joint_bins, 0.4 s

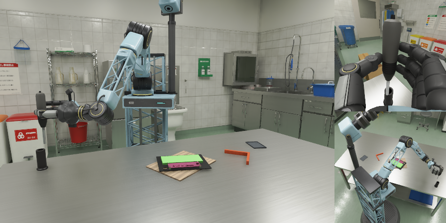R joints -12 56 -21 94 -74 80 -125, 736 -305 275, -13 -99 0, -99 13 0, 31, tips 0 -28 176, 30 26 177, 0 26 177, -30 25 177. Torso joints 504. Base. Camera 1651 323 444, -98 -9 -17, -9 100 0

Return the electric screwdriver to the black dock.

138 145 128 111 140 132 124 26 128 128 128 128 128 128 128 128 128 128 128 128 128 128 128 128
